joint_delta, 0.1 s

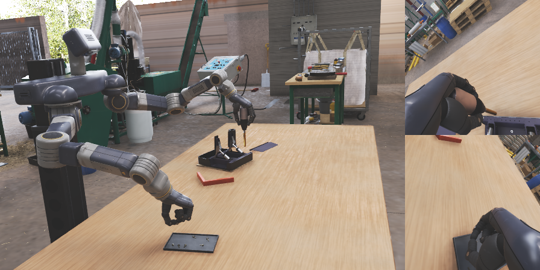R joints 61 82 -95 51 120 -69 -68, 550 -415 41, -8 -1 -100, 62 78 -6, 0, tips 18 40 106, 19 54 107, 7 44 67, -10 41 60, -21 40 55. L joints 39 82 -57 64 54 -81 18, 665 301 207, -2 0 -100, -100 -5 2, 27, tips 16 -27 124, 24 -69 125, 6 -69 125, -10 -43 56, -22 -42 51. Torso joints 479. Base. Camera 914 -1441 580, -24 94 -23, 97 23 -6

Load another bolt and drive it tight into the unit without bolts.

R572503492703427636557500t500501499i500498499m500500500r500500500l500500500 L481505496548494469550485t502481495i499509498m501508498r499501500l500500500 T501 B500500500
